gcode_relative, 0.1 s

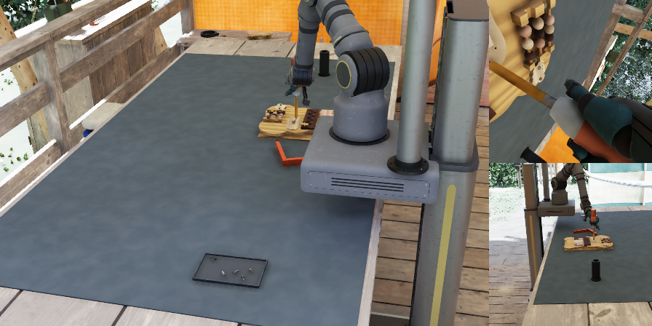R 282 -484 135, -39 -83 -40, 92 -39 -8, 0, tips 57 79 66, 17 26 67, 4 21 55. Base. Camera -45 1407 831, 25 -85 -46, -97 -26 -4

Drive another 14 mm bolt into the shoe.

G4 P0
